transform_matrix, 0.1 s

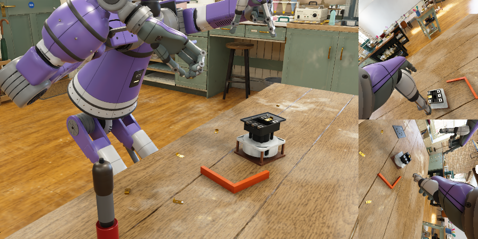R 450 -325 1056, 53 -30 -80, 41 91 -6, 0, tips 64 95 80, 23 80 105, 4 84 111, -13 78 106. L 483 -25 1132, 0 0 -100, -100 0 0, 72, tips 15 12 123, 15 -105 124, 6 -44 74, -10 -40 66. Base. Camera 887 -944 1254, -54 77 -36, 82 57 0
right matrix: -0.743 0.413 0.526 0.450 0.296 0.908 -0.295 -0.325 -0.600 -0.064 -0.798 1.056; gripper: 0.000; thumb: 0.064 0.095 0.080; index: 0.023 0.080 0.105; middle: 0.004 0.084 0.111; ring: -0.013 0.078 0.106
left matrix: -0.004 -1.000 -0.002 0.483 -1.000 0.004 -0.004 -0.025 0.004 0.002 -1.000 1.132; gripper: 0.072; thumb: 0.015 0.012 0.123; index: 0.015 -0.105 0.124; middle: 0.006 -0.044 0.074; ring: -0.010 -0.040 0.066
base: 0.000 0.000 0.000

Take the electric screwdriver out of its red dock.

right matrix: -0.676 0.428 0.600 0.456 0.258 0.900 -0.352 -0.375 -0.690 -0.083 -0.719 1.046; thumb: 0.064 0.096 0.081; middle: 0.005 0.084 0.111; ring: -0.013 0.079 0.106
left matrix: -0.003 -1.000 -0.002 0.483 -1.000 0.003 -0.003 -0.025 0.003 0.002 -1.000 1.132; gripper: 0.071; index: 0.016 -0.106 0.124
